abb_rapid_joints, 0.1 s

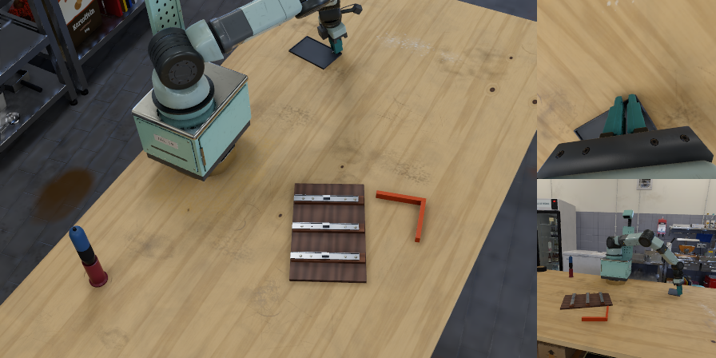R joints -52 77 43 77 -72 40 -116, 142 572 24, 5 21 -98, 84 -54 -7, 10. Camera 917 -1001 1465, -37 53 -77, 86 51 -6
MoveAbsJ [-52.5,76.9,42.9,77.1,-71.8,40.4,-115.8], vmax, fine, tool0;
g_MoveTo 10.2;

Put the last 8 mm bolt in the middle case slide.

MoveAbsJ [-52.5,77.0,42.7,77.1,-72.0,40.1,-115.6], vmax, fine, tool0;
